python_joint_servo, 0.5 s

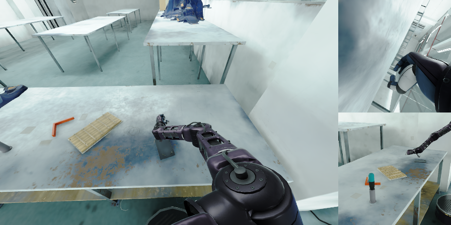R joints 47 34 -81 62 -18 -63 36, 598 -349 67, 20 -90 -40, 97 24 -5, 6, tips 15 26 90, 15 52 92, 5 36 62, -8 33 55, -18 33 50. Torso joints 729. Base. Head -34 44. Camera 116 -53 693, 59 -40 -70, -56 -83 -1
arm.servo_j([0.813, 0.590, -1.409, 1.081, -0.306, -1.102, 0.635])
arm.gripper.move(0.006)
arm.move_thumb(0.015, 0.026, 0.090)
arm.move_index(0.015, 0.052, 0.092)
arm.move_middle(0.005, 0.036, 0.062)
arm.move_ring(-0.008, 0.033, 0.055)
arm.move_little(-0.018, 0.033, 0.050)
torso.move(0.729)
base.move(0.000, 0.000, 0.000)
head.move(-0.594, 0.776)

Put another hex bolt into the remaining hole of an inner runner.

arm.servo_j([0.814, 0.585, -1.410, 1.078, -0.306, -1.102, 0.633])
base.move(-0.017, -0.021, -0.044)
